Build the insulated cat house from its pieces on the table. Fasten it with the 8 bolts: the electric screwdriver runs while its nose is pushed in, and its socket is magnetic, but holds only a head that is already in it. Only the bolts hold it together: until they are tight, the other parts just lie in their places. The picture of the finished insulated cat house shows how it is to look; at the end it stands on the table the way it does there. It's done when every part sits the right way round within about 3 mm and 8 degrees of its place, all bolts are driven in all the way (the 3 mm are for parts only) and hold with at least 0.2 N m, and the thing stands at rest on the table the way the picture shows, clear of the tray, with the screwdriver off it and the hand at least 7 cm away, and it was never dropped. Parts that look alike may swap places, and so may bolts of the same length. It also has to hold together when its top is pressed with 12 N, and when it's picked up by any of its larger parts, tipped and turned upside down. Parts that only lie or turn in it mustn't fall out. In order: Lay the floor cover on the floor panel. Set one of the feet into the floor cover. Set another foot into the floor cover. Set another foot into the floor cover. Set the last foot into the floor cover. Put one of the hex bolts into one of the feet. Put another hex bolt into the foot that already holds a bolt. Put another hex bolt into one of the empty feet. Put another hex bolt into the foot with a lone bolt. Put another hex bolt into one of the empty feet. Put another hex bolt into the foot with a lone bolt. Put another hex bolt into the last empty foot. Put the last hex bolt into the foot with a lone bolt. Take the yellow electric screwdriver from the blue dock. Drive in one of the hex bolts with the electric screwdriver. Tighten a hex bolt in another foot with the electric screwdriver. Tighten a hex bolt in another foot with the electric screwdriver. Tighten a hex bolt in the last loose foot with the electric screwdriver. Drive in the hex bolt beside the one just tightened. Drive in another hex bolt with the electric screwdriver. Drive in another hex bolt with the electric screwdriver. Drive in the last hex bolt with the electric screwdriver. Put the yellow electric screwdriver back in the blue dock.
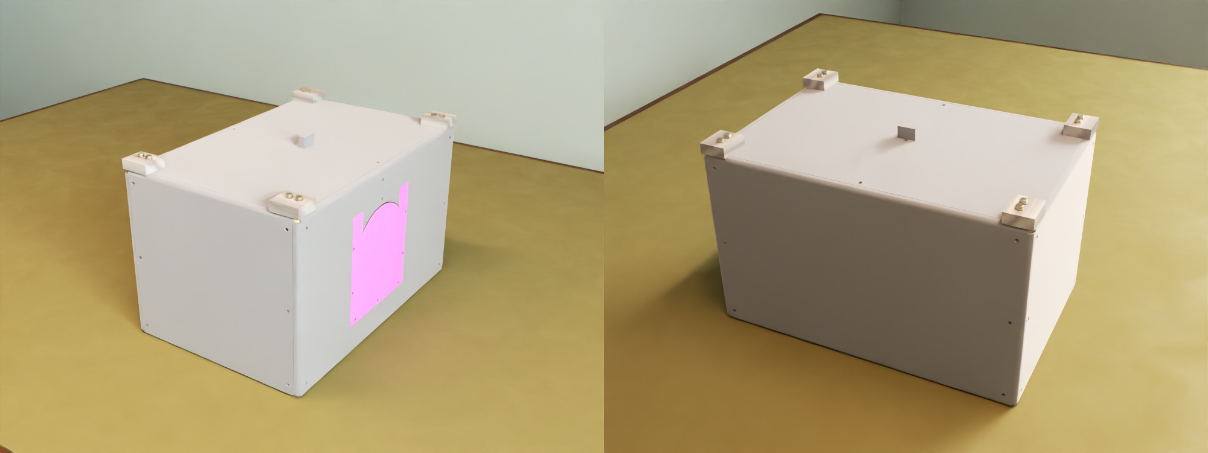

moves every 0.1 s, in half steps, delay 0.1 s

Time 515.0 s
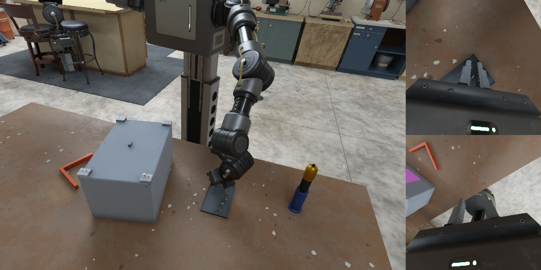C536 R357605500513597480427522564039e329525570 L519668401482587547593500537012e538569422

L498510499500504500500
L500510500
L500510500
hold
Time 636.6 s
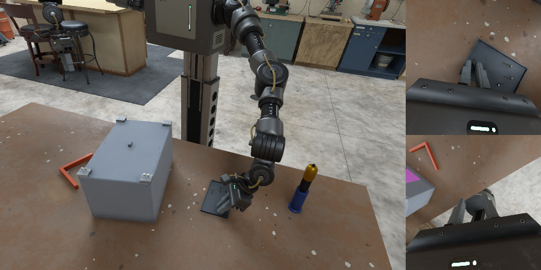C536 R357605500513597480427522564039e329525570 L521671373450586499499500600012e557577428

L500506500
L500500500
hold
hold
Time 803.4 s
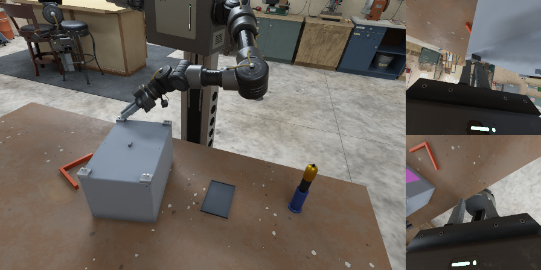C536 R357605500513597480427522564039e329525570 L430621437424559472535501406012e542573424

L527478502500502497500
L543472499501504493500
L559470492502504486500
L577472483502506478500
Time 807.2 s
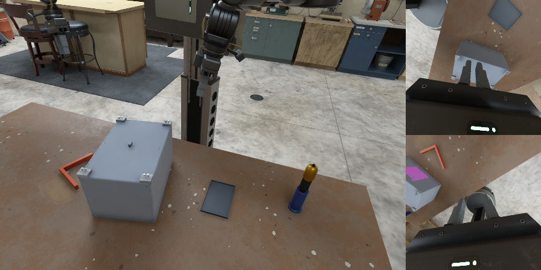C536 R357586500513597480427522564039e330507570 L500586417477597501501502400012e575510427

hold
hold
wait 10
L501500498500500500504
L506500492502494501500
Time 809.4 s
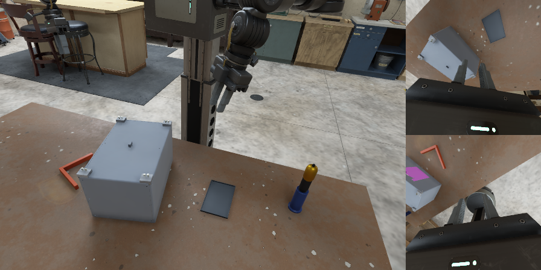C536 R357586500513597480427522564039e330507570 L515586392472596499561517423033e582514430

L576498433518430507505
L589498446519430505500e528500516
L597498456519430505505e530492520
L602500462519432505500
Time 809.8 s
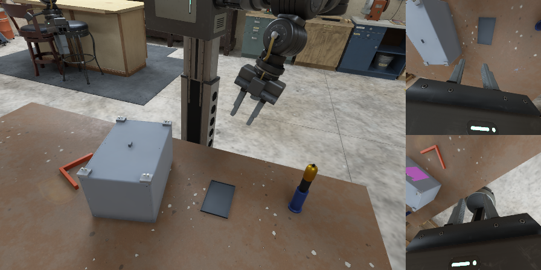C536 R357586500513597480427523564039e329506570 L533585380468595498589529465043e587514433

L606500466520432507506
L603498466520432507500e518494513
L603502466522432508505
L604506469522432508500
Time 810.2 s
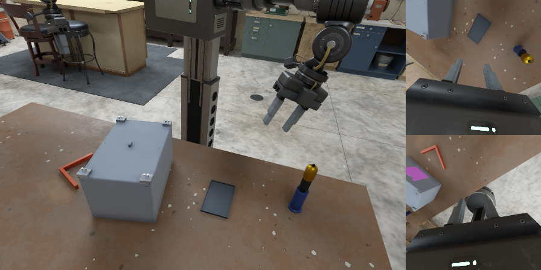C536 R358586500513597480427522564039e329506570 L555585373464593496592536515054e591513436

L602514478523432506505e494502495
L593526489525432508500
L587540499525432508506
L582558514526432509500
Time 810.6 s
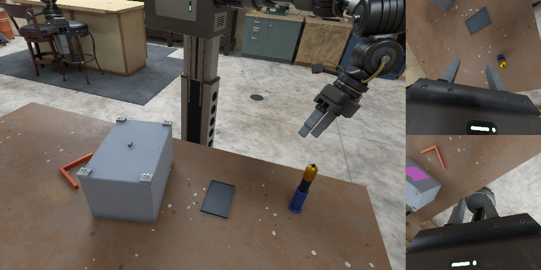C536 R357586500513597480427522564039e329506570 L575591370461592494570534563065e589516435

L575568523526434509505
L574576530526434509500e523546516
L571576530526434509505
L571576530528436510500e503554505
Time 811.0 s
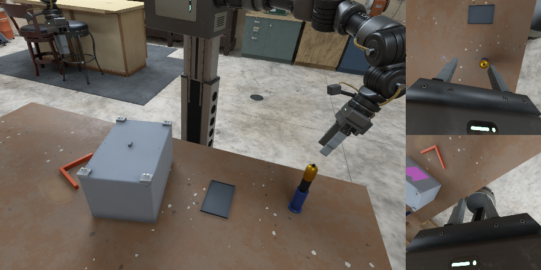C536 R358586500513597480427522564039e329506570 L590606376458590492529522593075e592526437

L567574529528438510504
L554574526525444508500
L537570518520454507500
L518562513515468507500
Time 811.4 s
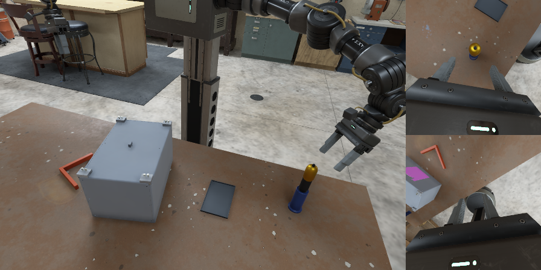C536 R357586500513597480427522564039e329507570 L601621381455589491490505599079e590539437

L502552507510480503500
L492534501504490501500
L488522498500496500504
L494510498
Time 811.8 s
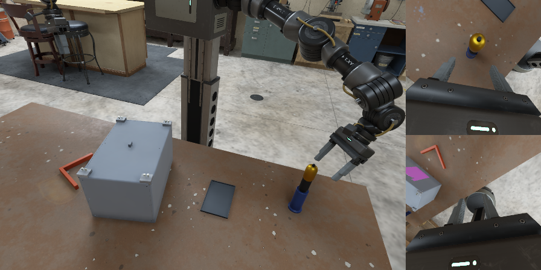C536 R357586500513597480427522564039e329507570 L600629382454588491480500598079e588545437

hold
hold
L500500500500500500497
hold
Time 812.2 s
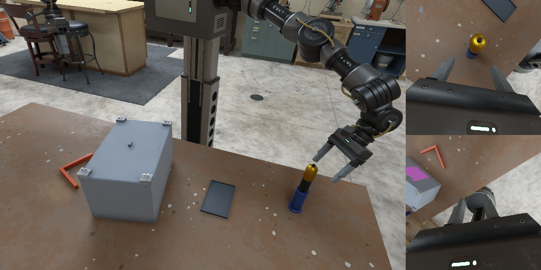C536 R358586500513597480427522564039e329507570 L600630382454588490480500598080e588546437

hold
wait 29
L497500500500500500490
L493502499
L484504497500500500473e487506494
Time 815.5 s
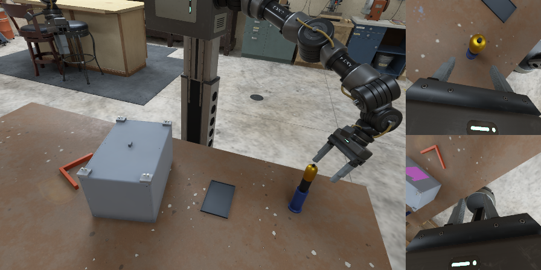C536 R357586500513597480427522564039e329507570 L600630381454588490480500598074e588546437

L472510493
L464512491502500501490
L458514491
L460510492
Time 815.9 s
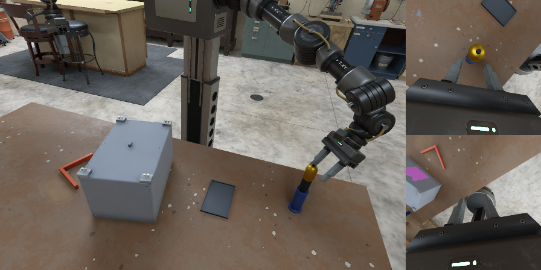C536 R357586500513597480427522564039e329506570 L593632380454588491480500598050e583548435

L468508494
L481504497
L490502499
hold
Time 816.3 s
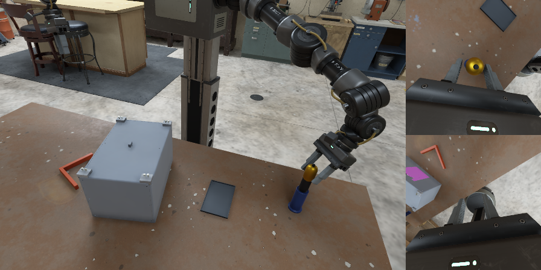C536 R357586500513597480427522564039e329506570 L588633379454588491480500598050e581549434

hold
L502498501500500500460
L500498500500500500460
L500500500500500500460
L500500500500500500465
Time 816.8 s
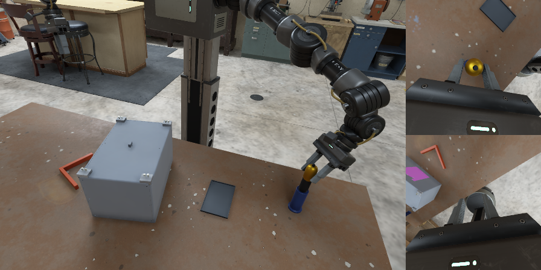C536 R357586500513597480427522564039e329506570 L588633379454588491480500598034e581549434

hold
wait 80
L499496502
L499488502
L500472500
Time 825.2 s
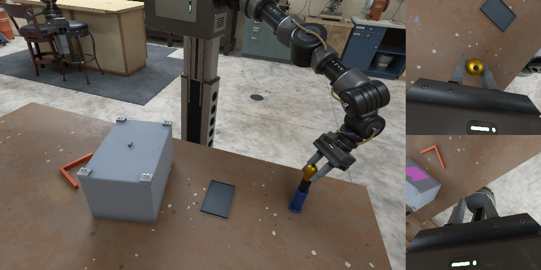C536 R358586500513597480427522564039e329506570 L588633379454588491480500598034e581548433

L500452500
L500432500
L499418502
L497418503e536448509
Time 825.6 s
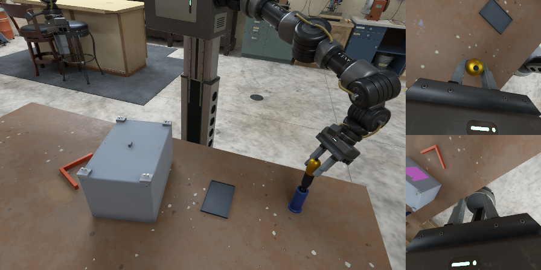C536 R358586500513597480427522564039e329506570 L588623379454588491480500598034e582541432

L496422502e573450537
L499422502
L489426501499502502500
L471432497499504502500
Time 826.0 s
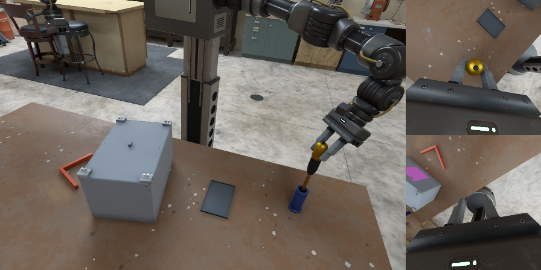C536 R358586500513597481427522564039e329506570 L588607379454588491480499598034e595531439

L447446495500504500500e530470523
L425458493500506500500
L408470491500508500500e509482508
Re500502500 L401478491499508502500e495480496
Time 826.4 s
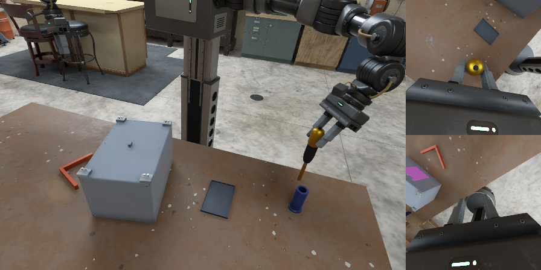C536 R357586500513597481427522564039e330507570 L576597377454589492484500599034e599527442

L396480494500508500500
L391480493500508500500
L393486491500510500500
L392482489499510502500e460490470
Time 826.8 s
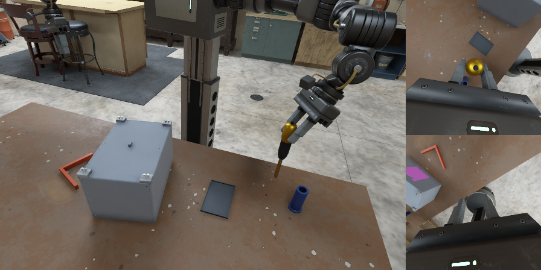C536 R358586500513597480427522564039e329507570 L554593375454589495489500599034e594525438

Re500500500 L394482490500510500500
L396482491500508500500e450486466
L393484491500508500500
L394478490499508502500e440480466
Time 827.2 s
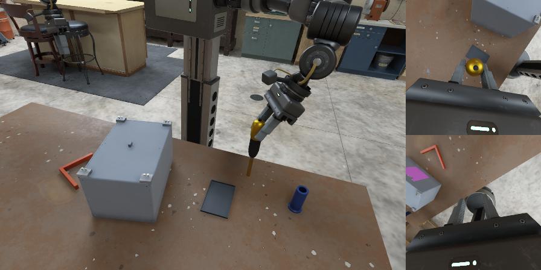C536 R357586500513597480427522564039e329506570 L532590373454589498496500600034e583523431

Re500506500 L394484493500510500500
L393484491500510500500e429484467
Re502510504 L394488493500508500500
L392476489499508502500
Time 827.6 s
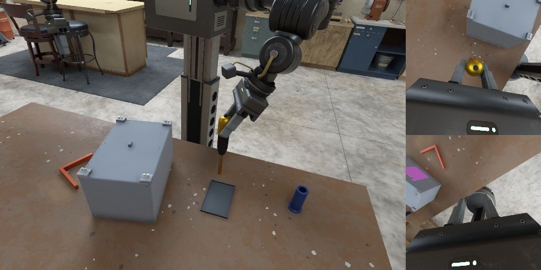C536 R358587500513597480427522564039e329508570 L510588371454589502503500600034e569520424

L394480490499508502500
L398486491500508500500
L397484490500508500500
L395484488500510500500
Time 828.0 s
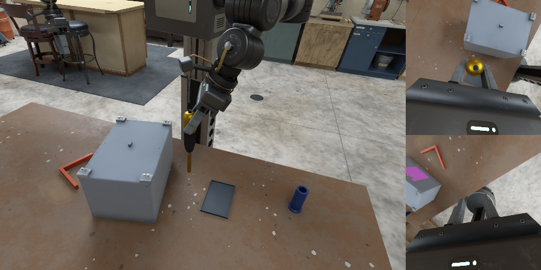C536 R358586500513597480427522564039e329507570 L488584369454589504509500600034e548517419

L408484491500508500500
L425486493499506502500
L449488496e438486503
Re500500500 L469492497500502500500
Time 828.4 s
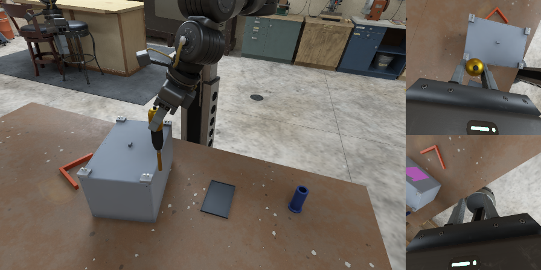C536 R357587500513597480427522564039e329506570 L470582367454588507514500599034e529515418

Le482490503
L497500500
hold
hold
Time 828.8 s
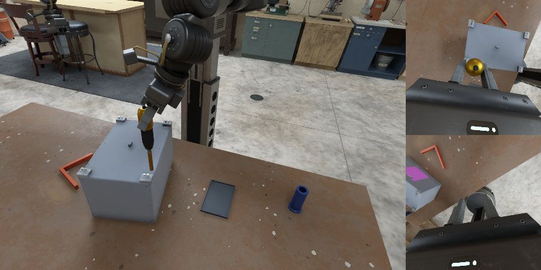C536 R357586500513597480427522564039e330507570 L467581366454588507515500599034e526513419

hold
hold
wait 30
L498498499
L497498495
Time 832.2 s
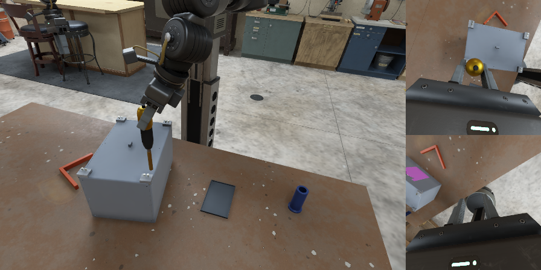C536 R357586500513597480427522564039e329507570 L467581366454588507515500599034e526513419

L496498492
L495498491
L495500491
L493500489
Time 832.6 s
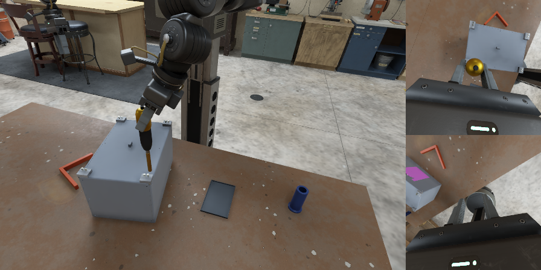C536 R357586500513597480427522564039e329507570 L466581365454588507515499599034e520514419

L495500491
L495498491
L495498491
L493498489
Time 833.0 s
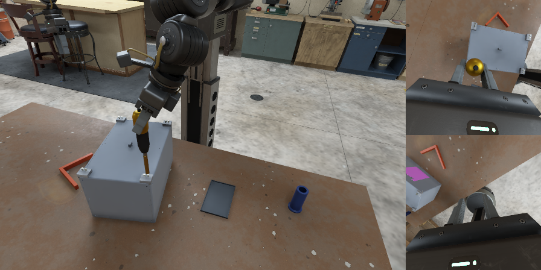C536 R357586500513597480427522564039e330507570 L465582362454588507515499599034e514514420

L495500491
L497504495
L500506497
L501508498
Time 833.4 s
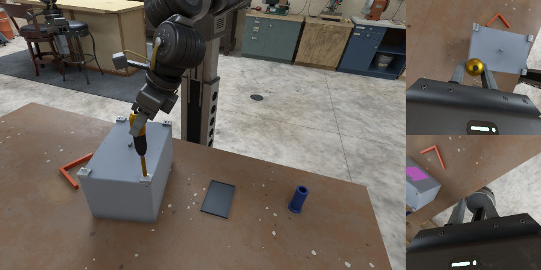C536 R357586500513597480427522564039e330507570 L464583361454589507515499599034e511516421

L503508500
L502508501
L502504501
hold
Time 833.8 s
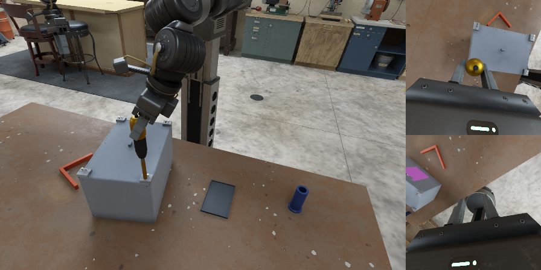C536 R357586500513597480427522564039e329507570 L464585361454588507515499599034e511517421

L500500500
hold
hold
L502498501
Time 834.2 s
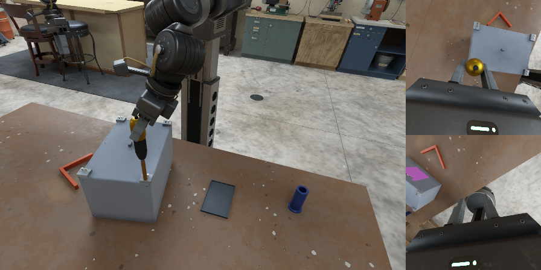C536 R357586500513597480427522564039e329507570 L464585361454589507515499599034e511518421

L502500501
hold
L500500500
hold
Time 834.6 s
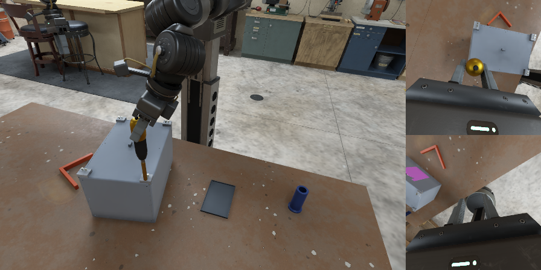C536 R357586500513597480427522564039e329507570 L464585361454588507515499599034e511518421

L500500503
L500500503
hold
L502498501
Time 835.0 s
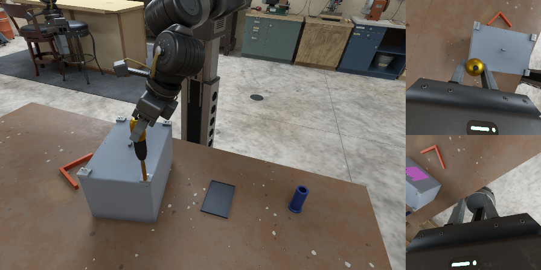C536 R357586500513597480427522564039e329507570 L464586361454588507515500599034e511518421

hold
hold
hold
hold
hold
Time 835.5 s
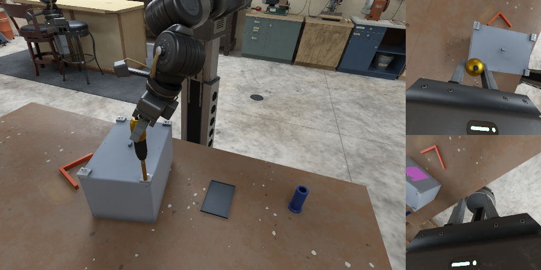C536 R357586500513597480427522564039e329507570 L464586361454588507515500599034e511518421

hold
hold
hold
hold
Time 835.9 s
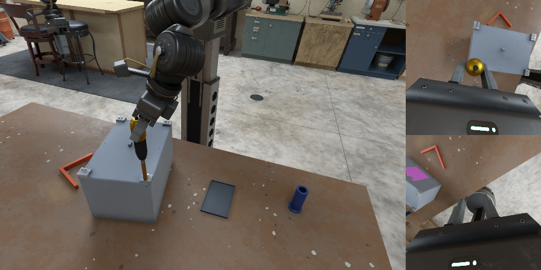C536 R357586500513597480427522564039e329507570 L464586361454588507515500599034e511518421

hold
hold
hold
hold
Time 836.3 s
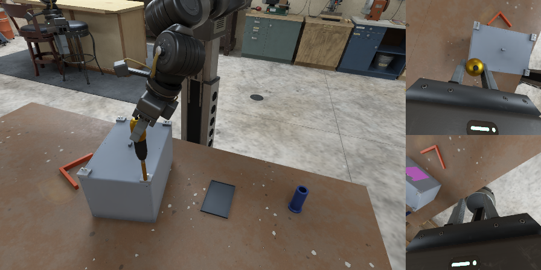C536 R357586500513597480427522564039e329507570 L464586361454588507515500599034e511518421

hold
hold
hold
hold
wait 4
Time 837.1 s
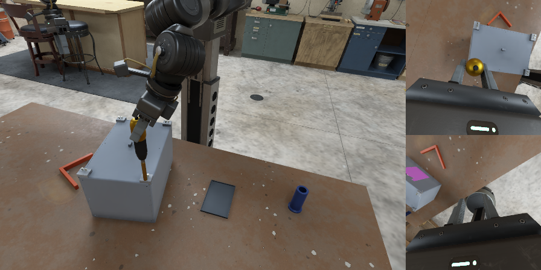C536 R357586500513597480427522564039e329507570 L464586361454589507515500599034e511518421

hold
hold
L500494500
L500492500
L500488500
